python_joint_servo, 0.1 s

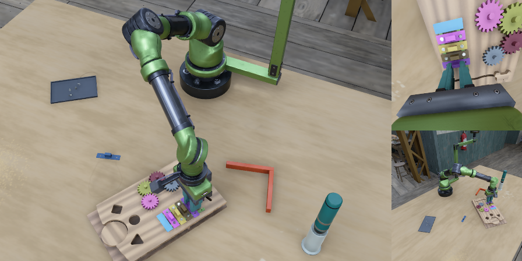R joints 16 56 58 87 -72 77 -119, 456 166 48, 1 0 -100, -51 -86 0, 17. Camera 936 397 993, -57 -26 -78, -42 91 0
arm.servo_j([0.274, 0.975, 1.008, 1.520, -1.262, 1.352, -2.079])
arm.gripper.move(0.017)

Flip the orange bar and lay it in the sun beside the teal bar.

arm.servo_j([0.277, 0.976, 1.008, 1.522, -1.262, 1.347, -2.076])
arm.gripper.move(0.000)
